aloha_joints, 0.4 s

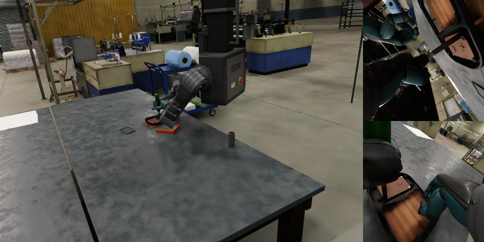R joints 42 50 -56 94 45 -52 42, 608 -237 77, -1 18 -98, 100 6 0, 2, tips 18 35 106, 19 59 108, 6 44 74, -10 41 65. L joints 39 -3 -70 70 -52 -61 1, 635 -91 150, 84 54 -6, -54 84 2, 0, tips 35 -64 103, 20 -38 67, 6 -37 66, -10 -35 60. Torso joints 346. Base. Camera -641 1418 772, 52 -78 -36, -85 -53 -8
[0.673, -0.058, -1.230, 1.224, -0.909, -1.056, 0.018, 0.00, 0.035, -0.064, 0.103, 0.020, -0.038, 0.067, 0.006, -0.037, 0.066, -0.010, -0.035, 0.060, 0.733, 0.866, -0.971, 1.645, 0.792, -0.899, 0.737, 0.02, 0.018, 0.035, 0.106, 0.019, 0.059, 0.108, 0.006, 0.044, 0.074, -0.010, 0.041, 0.065, 0.346, 0.000, 0.000, 0.000]

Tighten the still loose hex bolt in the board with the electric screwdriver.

[0.562, -0.104, -1.090, 1.210, -1.054, -0.975, -0.033, 0.00, 0.034, -0.065, 0.103, 0.021, -0.046, 0.057, 0.006, -0.047, 0.059, -0.010, -0.042, 0.053, 0.730, 0.870, -0.971, 1.649, 0.792, -0.899, 0.738, 0.02, 0.018, 0.035, 0.106, 0.018, 0.060, 0.108, 0.006, 0.044, 0.074, -0.010, 0.041, 0.065, 0.346, 0.000, 0.000, 0.000]
